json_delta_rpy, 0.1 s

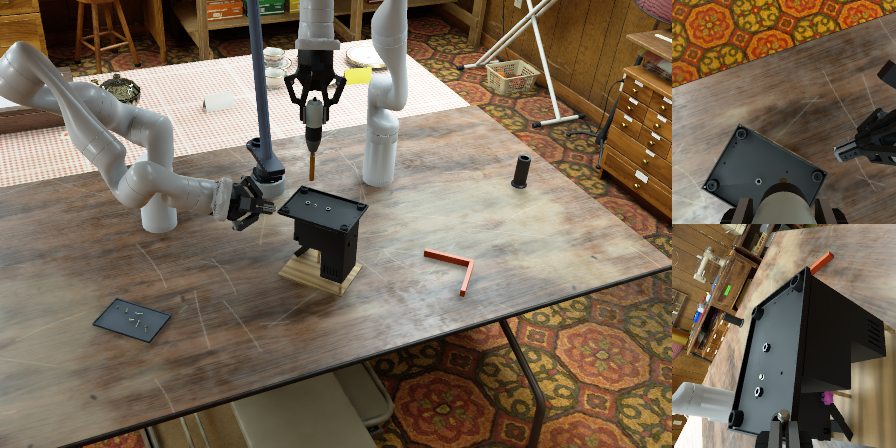R 407 -155 236, -9 89 -45, 48 -36 -80, 2. L 407 -41 456, 27 -10 -96, -34 -94 1, 36. Camera 1738 -633 1211, -73 36 -58, 41 91 5

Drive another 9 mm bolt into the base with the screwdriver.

{"right": {"position": {"x": -0.9, "y": 7.4, "z": 3.4}, "rotation": {"roll": 2.0, "pitch": -4.2, "yaw": 1.8}, "grip": 0.00}, "left": {"position": {"x": 0.0, "y": -0.1, "z": 0.0}, "grip": 0.00}}
